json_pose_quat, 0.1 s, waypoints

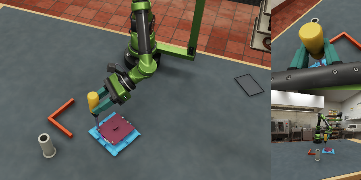R 442 -18 179, 62 -63 -47, -71 -70 0, 37. Camera 990 333 993, -61 -23 -76, -35 94 0
{"arm": {"position": [0.442, -0.018, 0.179], "rotation": [0.199, 0.793, -0.329, 0.473], "gripper": 0.037}}

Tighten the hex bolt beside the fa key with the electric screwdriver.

{"arm": {"position": [0.443, -0.017, 0.172], "rotation": [0.201, 0.792, -0.331, 0.472], "gripper": 0.027}}
